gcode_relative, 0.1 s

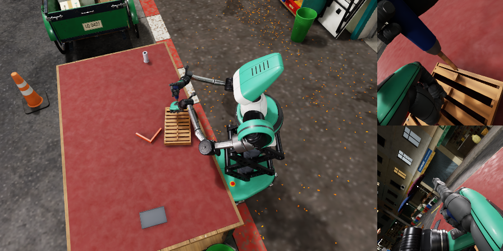R 509 -172 248, -21 97 10, 97 21 8, 0, tips 67 95 80, 22 43 80, 5 37 75, -12 34 69, -28 42 73. L 522 -166 62, 0 0 -100, -84 54 0, 0, tips 21 -44 80, 17 -47 124, 6 -43 74, -9 -40 66, -23 -39 60. Base. Camera 374 983 1579, 3 -56 -83, -100 -3 -2

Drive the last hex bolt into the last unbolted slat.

T1 G91 G1 X0.3 Y0.2 Z-2.6
